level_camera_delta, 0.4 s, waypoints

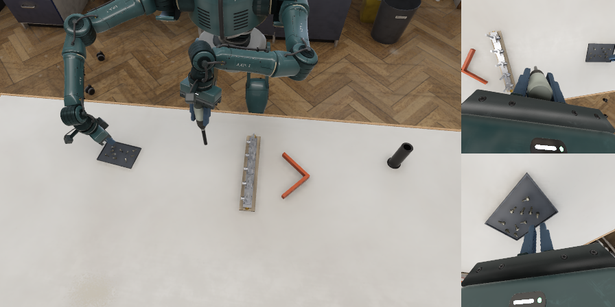R -492 980 660, 18 97 18, -71 0 71, 9. L -116 751 578, -12 97 -22, -88 0 48, 32. Base. Camera 1035, -3 86 52, 100 3 0

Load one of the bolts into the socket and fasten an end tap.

R503508503500527500501 L500499500499500500468
